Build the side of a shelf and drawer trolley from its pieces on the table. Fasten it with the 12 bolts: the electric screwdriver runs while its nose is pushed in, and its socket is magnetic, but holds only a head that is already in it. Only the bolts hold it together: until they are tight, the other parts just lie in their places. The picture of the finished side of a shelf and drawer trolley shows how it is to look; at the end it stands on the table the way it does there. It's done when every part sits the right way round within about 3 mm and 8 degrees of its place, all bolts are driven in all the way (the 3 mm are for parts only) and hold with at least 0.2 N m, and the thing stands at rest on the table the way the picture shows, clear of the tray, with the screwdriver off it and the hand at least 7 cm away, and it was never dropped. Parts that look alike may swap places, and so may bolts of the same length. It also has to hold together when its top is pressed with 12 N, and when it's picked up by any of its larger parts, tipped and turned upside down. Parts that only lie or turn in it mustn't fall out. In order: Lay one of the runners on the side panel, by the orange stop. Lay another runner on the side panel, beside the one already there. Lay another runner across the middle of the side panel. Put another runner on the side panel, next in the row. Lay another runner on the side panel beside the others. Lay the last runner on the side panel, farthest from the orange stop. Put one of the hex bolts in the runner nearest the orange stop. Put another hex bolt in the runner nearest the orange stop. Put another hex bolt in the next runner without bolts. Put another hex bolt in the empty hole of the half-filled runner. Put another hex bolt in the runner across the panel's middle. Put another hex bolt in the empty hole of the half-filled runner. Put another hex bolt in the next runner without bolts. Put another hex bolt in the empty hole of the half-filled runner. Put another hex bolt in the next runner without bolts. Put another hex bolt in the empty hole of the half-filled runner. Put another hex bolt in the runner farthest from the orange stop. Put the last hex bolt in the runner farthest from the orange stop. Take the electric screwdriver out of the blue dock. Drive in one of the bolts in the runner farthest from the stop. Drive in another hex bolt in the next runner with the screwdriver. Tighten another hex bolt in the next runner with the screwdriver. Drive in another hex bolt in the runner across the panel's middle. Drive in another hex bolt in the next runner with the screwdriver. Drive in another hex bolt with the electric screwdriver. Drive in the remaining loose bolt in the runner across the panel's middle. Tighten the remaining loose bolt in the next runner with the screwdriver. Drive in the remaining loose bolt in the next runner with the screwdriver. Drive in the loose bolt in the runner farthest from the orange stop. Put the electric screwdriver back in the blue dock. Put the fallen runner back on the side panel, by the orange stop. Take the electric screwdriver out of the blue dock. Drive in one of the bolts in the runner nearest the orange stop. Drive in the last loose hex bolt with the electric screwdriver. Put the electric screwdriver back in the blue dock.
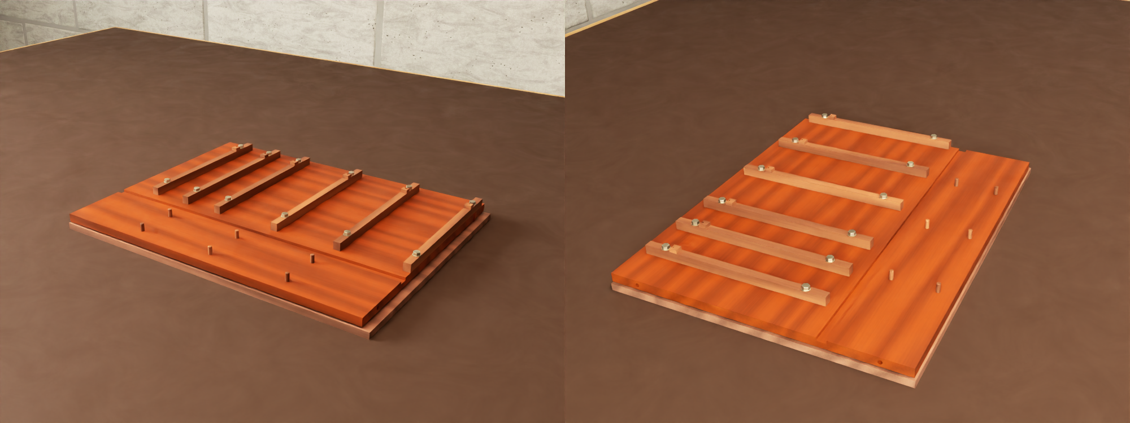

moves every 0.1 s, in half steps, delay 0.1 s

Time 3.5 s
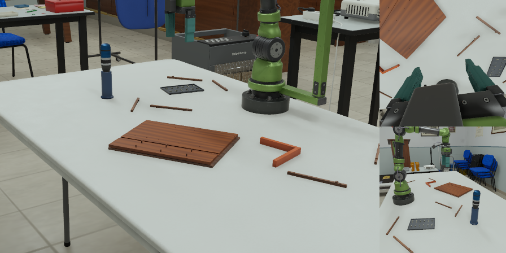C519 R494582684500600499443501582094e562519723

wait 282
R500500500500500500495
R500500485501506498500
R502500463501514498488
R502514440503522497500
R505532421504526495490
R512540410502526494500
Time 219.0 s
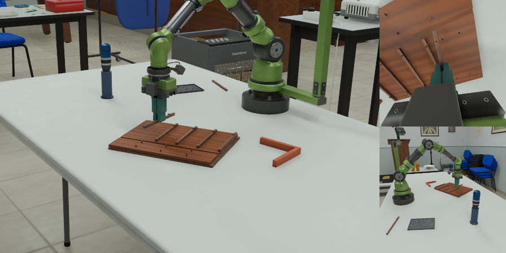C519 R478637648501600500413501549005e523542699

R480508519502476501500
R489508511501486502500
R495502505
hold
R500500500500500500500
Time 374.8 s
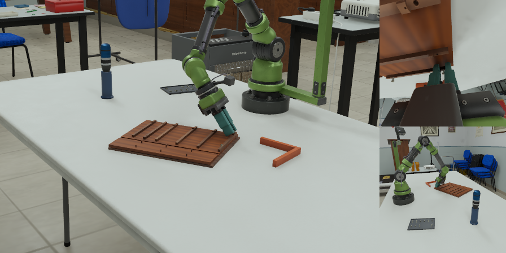C519 R534645643551583478539501592012e533536696

hold
R500492500
R500480500
R500474500
R499472502
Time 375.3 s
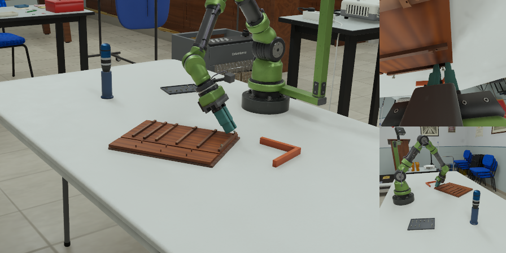C519 R534642643551583478539501592012e534535697

R479472509503502505500
R451474520505508512500
R425484531510512517500
R409498543511514522500
R403504552512514524500
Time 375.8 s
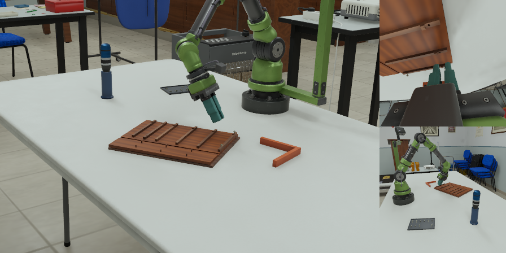C519 R519636650539590480546500589012e538531701

R403506558514516525505
R409504566515516523500
R416500572515516523500
R421498578515516523500
R426496581516516523506
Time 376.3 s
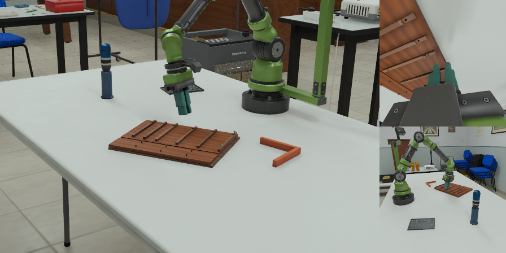C519 R495637668516598488559501581017e538530704

R431498587517516521500
R436500590517514521497
R441500594517514521500
R447502595519516520500
R453502601520516518507
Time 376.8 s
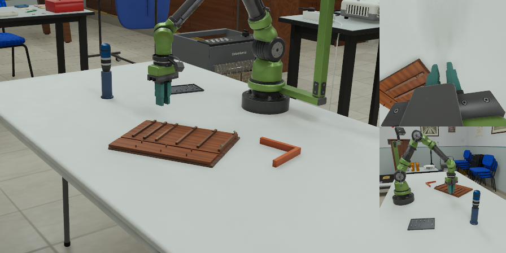C519 R478637693495600503570501571015e538529707

R460502607520514518500
R467498611520514518500
R476496612520516518500
R480498611520516518500
R484500610520514516500
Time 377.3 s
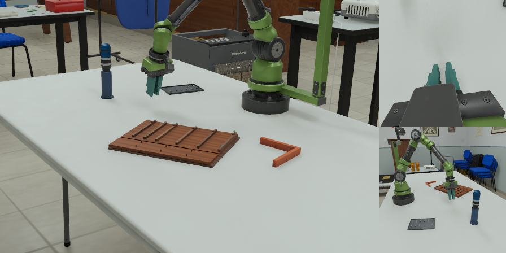C519 R469636724481595523579501561015e538528708

R490502611521514514500
R498504613523516515500
R506502614523516515500
R517498612523514513500
R526498609522514512500
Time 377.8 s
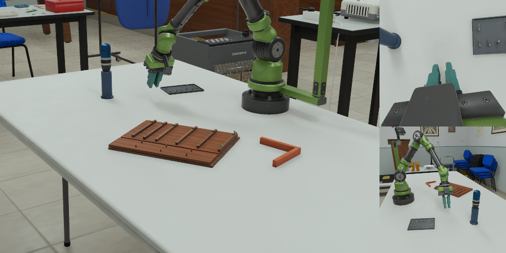C519 R469637752474587542587501550015e535531706

R532500604522516512500
R533506598524514511500
R535512593522514510500
R530522571517510507500
R523530544512506503500
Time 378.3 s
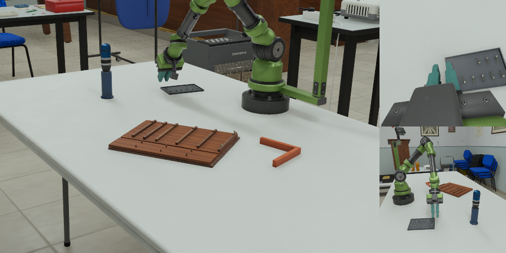C519 R477638779473574562592501538015e526540697

R513524520506504502500
R506510508
hold
hold
hold
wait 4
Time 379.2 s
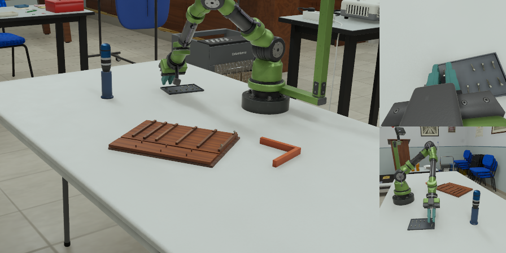C519 R480642783474571565593501537015e520548694

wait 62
R499506498500500500497
R499520496500502500500
R499526496502502499507
R501516498
R501504498500500500500
R500500500
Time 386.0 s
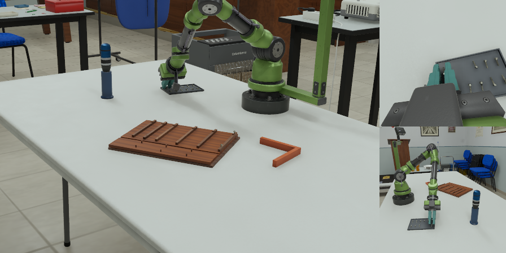C519 R480646782475570566593500536012e518552692

hold
hold
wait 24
R504500501
R506500502
R507500504
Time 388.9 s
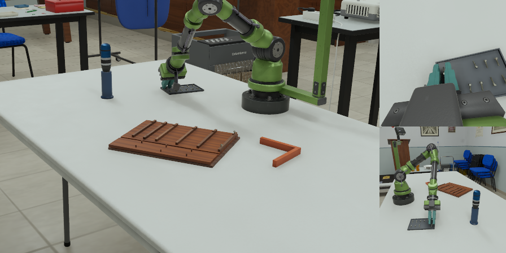C519 R480646782475571566593500536012e518552692

R507500504
R508500502
R508500502
hold
hold
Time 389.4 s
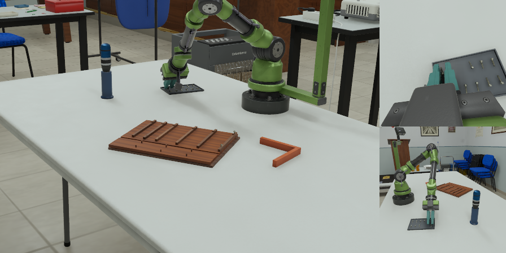C519 R482646783475571566593500536012e518552692

hold
R500496500500500500505
R498486499500494500500
R498478499500486500504
R496482499500478500500
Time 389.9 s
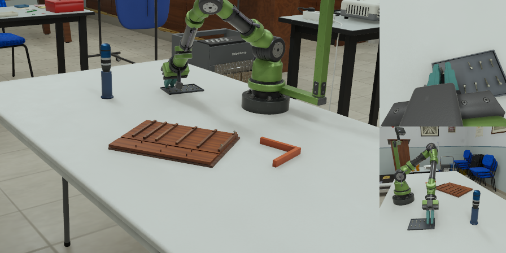C519 R482644783472571565592500539012e520549693

R494492498500476500500e503494503
R496496499500480500500
R497498497500484500500
hold
hold
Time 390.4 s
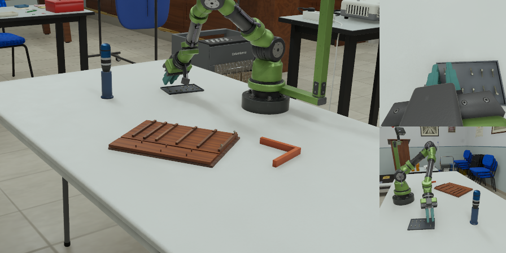C519 R481642782462571560584500554016e520548694

hold
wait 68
R500504500500498500497
R499514502500494500500
R501522502500494500506
R502522501500494500500
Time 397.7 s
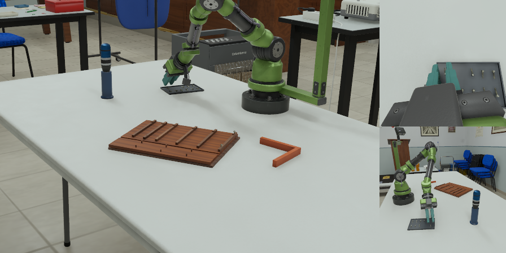C519 R481644783460570558582500557012e518551694

R500514500
R500506500
hold
hold
hold
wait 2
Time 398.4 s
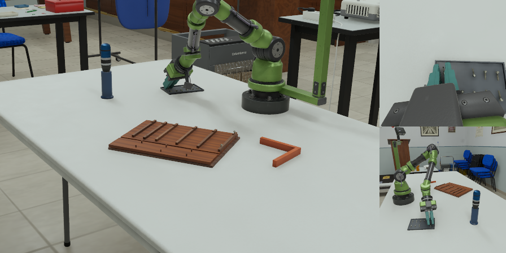C519 R481646783459570558581500558012e516553693

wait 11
R499500502500498500488
Re498504499
R502500501
hold
hold
hold
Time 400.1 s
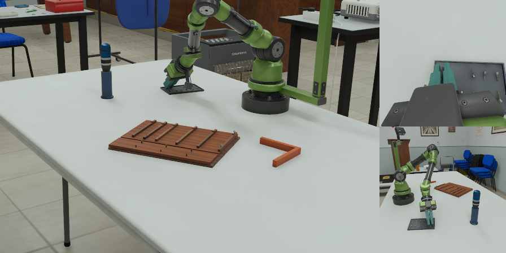C519 R481646783458570557581500559006e516553693

hold
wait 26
R495488496498500499500
R487456488497500497500
R476436473493498494500
R462444448486494490500
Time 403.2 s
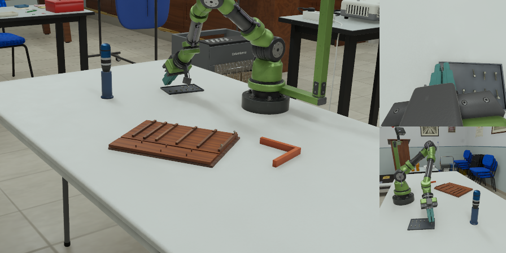C519 R479640781459572556581500559006e520547695

R451464428483492487500
R446482417483490485500
R448494411481490485500
R451500408480490484500
R458502403480490484500
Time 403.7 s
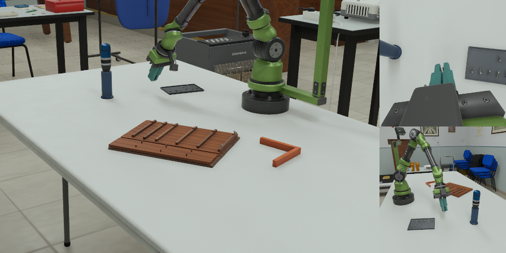C519 R466634760465585540576500566006e535528714

R468504398480490482500
R473502393480490482500
R475498394482492483500
R480498393482490483500
R489500389483490481500
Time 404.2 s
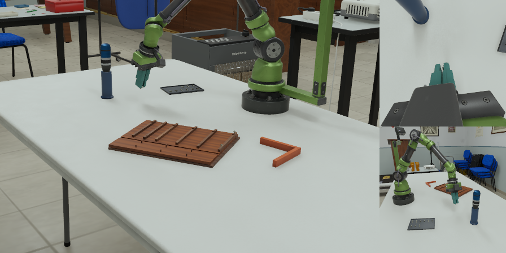C519 R457634728479596520568500573006e531530718

R495502389483490481500
R499504390482490483500
R504504395484492483500
R510500395484492481500
R517498395485490479500
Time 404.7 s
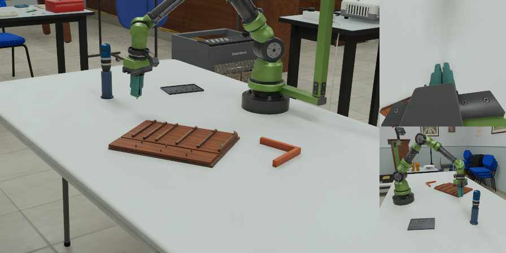C519 R458634699496600503562500578006e525535713

R520498398484490481500
R524498399484490481500
R532498399485492479500e480524484
R540500399487492480500
R544498400487490480500
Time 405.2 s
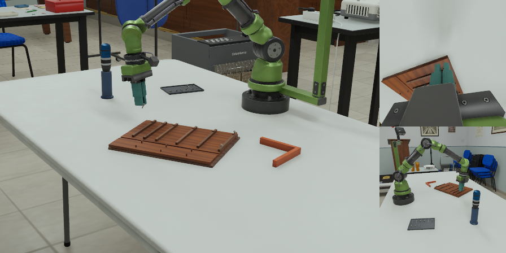C519 R465633673513599492556500583006e520540709

R549498404487490480500
R551500412487492480500
R556504416487492480500
R561502415489492480500
R566502412489490480500
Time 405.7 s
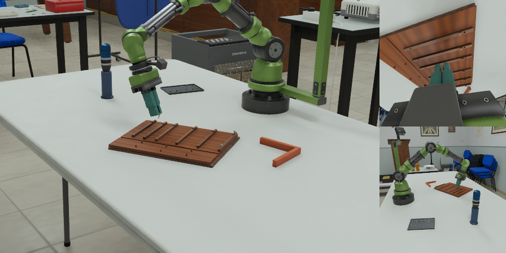C519 R481634646535592482547500588006e517548700

R570504418489490480500
R573506425489492478500
R573506431491492479500
R564510441492494483500
R547520457493496488500
